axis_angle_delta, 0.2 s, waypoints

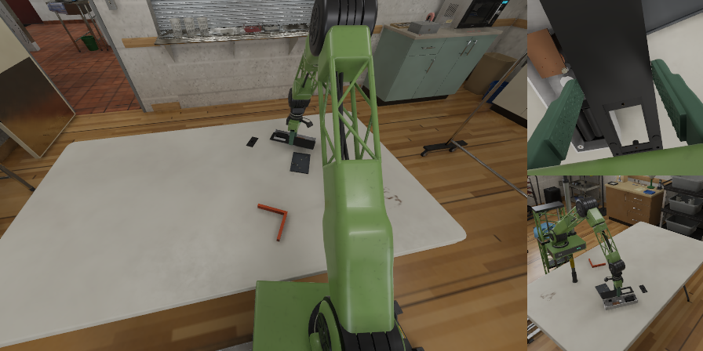R 915 65 61, 0 1 -100, -95 32 0, 70. Base. Head 2 48. Camera 19 197 747, 67 2 -74, 3 -100 0

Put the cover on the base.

position: 0.1 0.6 0.0; rotation: -0.25 0.23 -0.94 0.4; gripper: 6.2
base: 0.0 0.0 0.0
